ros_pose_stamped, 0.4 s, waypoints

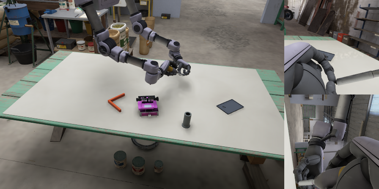R 535 1 173, 67 63 -40, -43 76 49, 25, tips 15 22 124, 22 64 125, 5 61 126, -12 56 122, -30 57 109. L 586 76 102, 16 -76 -63, -97 -1 -23, 0, tips 15 -41 108, 21 -53 109, 5 -44 68, -12 -42 60, -27 -39 54. Base. Camera 851 -1183 827, -34 74 -58, 90 43 1
right_pose: {position: {x: 0.5355, y: 0.0013, z: 0.1732}, orientation: {x: -0.082, y: 0.832, z: 0.334, w: 0.434}}
right_gripper: {position: 0.0253}
right_thumb: {thumb_x: 0.0148, thumb_y: 0.0220, thumb_z: 0.1242}
right_index: {index_x: 0.0219, index_y: 0.0637, index_z: 0.1253}
right_middle: {middle_x: 0.0050, middle_y: 0.0610, middle_z: 0.1263}
right_ring: {ring_x: -0.0115, ring_y: 0.0555, ring_z: 0.1219}
right_little: {little_x: -0.0302, little_y: 0.0570, little_z: 0.1094}
left_pose: {position: {x: 0.5863, y: 0.0762, z: 0.1025}, orientation: {x: 0.609, y: -0.668, z: 0.368, w: 0.219}}
left_gripper: {position: 0.0000}
left_thumb: {thumb_x: 0.0155, thumb_y: -0.0413, thumb_z: 0.1081}
left_index: {index_x: 0.0214, index_y: -0.0527, index_z: 0.1091}
left_middle: {middle_x: 0.0050, middle_y: -0.0436, middle_z: 0.0675}
left_ring: {ring_x: -0.0116, ring_y: -0.0415, ring_z: 0.0597}
left_little: {little_x: -0.0274, little_y: -0.0386, little_z: 0.0540}
base: {forward: 0.0000, left: 0.0000, turn_left: 0.000}

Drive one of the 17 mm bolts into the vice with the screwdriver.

right_pose: {position: {x: 0.5360, y: 0.0011, z: 0.1740}, orientation: {x: -0.082, y: 0.833, z: 0.334, w: 0.434}}
right_gripper: {position: 0.0108}
right_thumb: {thumb_x: 0.0201, thumb_y: 0.0608, thumb_z: 0.1093}
right_index: {index_x: 0.0200, index_y: 0.0363, index_z: 0.1126}
right_middle: {middle_x: 0.0050, middle_y: 0.0520, middle_z: 0.1223}
right_ring: {ring_x: -0.0118, ring_y: 0.0555, ring_z: 0.1220}
right_little: {little_x: -0.0303, little_y: 0.0570, little_z: 0.1094}
left_pose: {position: {x: 0.5858, y: 0.0747, z: 0.0997}, orientation: {x: 0.609, y: -0.667, z: 0.368, w: 0.218}}
left_thumb: {thumb_x: 0.0159, thumb_y: -0.0424, thumb_z: 0.1080}
left_index: {index_x: 0.0214, index_y: -0.0488, index_z: 0.1069}
left_middle: {middle_x: 0.0050, middle_y: -0.0435, middle_z: 0.0676}
left_ring: {ring_x: -0.0117, ring_y: -0.0412, ring_z: 0.0589}
left_little: {little_x: -0.0276, little_y: -0.0385, little_z: 0.0541}
base: {forward: 0.0002, left: 0.0001, turn_left: 0.000}
